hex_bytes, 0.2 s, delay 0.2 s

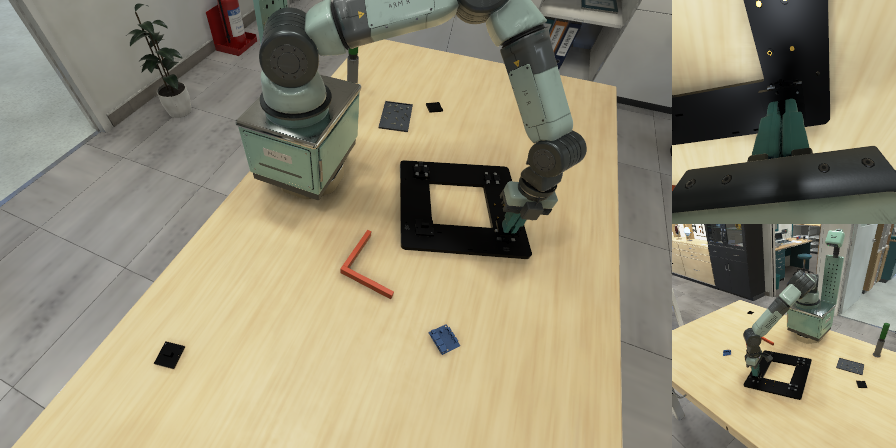R 406 684 522, -2 100 0, 99 2 -10, 7. Camera 743, -1 79 61, 100 1 0

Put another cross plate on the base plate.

80280480D800800800FFF
